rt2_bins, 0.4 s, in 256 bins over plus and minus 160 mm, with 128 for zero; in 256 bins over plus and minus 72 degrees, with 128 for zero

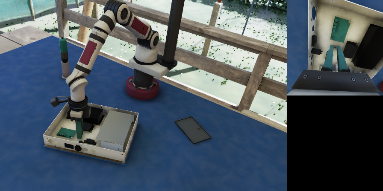R 448 -3 31, 0 -1 -100, -87 -50 1, 12. Camera 969 546 768, -71 -39 -58, -54 84 9

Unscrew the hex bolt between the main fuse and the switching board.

0 128 128 128 128 128 52 218
